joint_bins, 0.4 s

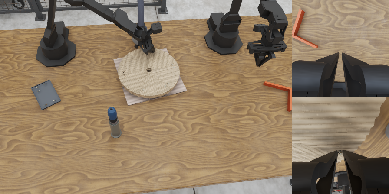R joints 76 22 100 26 31 -42, 144 49 816, -9 53 -84, -99 -15 1, 10. L joints 0 -7 103 0 78 0, 400 469 957, 10 0 -100, -1 -100 -1, 6. Camera 1031 -111 1744, -54 8 -84, 11 99 2

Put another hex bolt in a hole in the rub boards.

128 127 128 126 130 130 39 128 128 128 128 128 128 24
